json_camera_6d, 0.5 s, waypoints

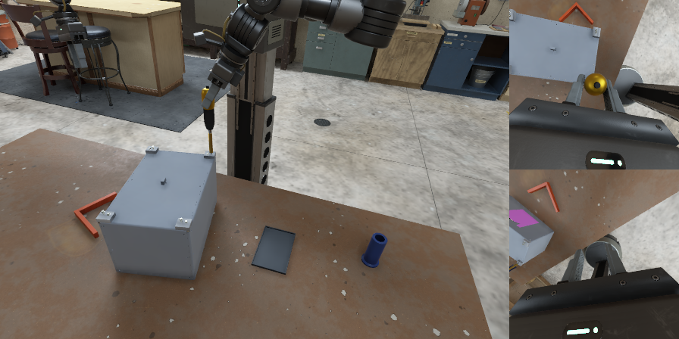R -583 -354 984, 8 91 41, -74 -23 63, 39. L -121 -183 775, -51 65 56, 14 -58 80, 34. Base. Camera 678, 5 -81 -58
{"right": {"position": [-0.583, -0.354, 0.984], "rotation": [-0.664, 0.356, -0.657, -0.744, -0.225, 0.630], "gripper": 0.039}, "left": {"position": [-0.121, -0.183, 0.775], "rotation": [-0.848, -0.492, -0.199, 0.145, -0.575, 0.805], "gripper": 0.034}, "base": [0.000, 0.000, 0.000]}

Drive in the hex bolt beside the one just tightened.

{"right": {"position": [-0.583, -0.354, 0.985], "rotation": [-0.664, 0.356, -0.657, -0.744, -0.225, 0.630], "gripper": 0.039}, "left": {"position": [-0.121, -0.177, 0.779], "rotation": [-0.845, -0.496, -0.199, 0.146, -0.573, 0.807], "gripper": 0.000}, "base": [0.000, 0.000, 0.000]}
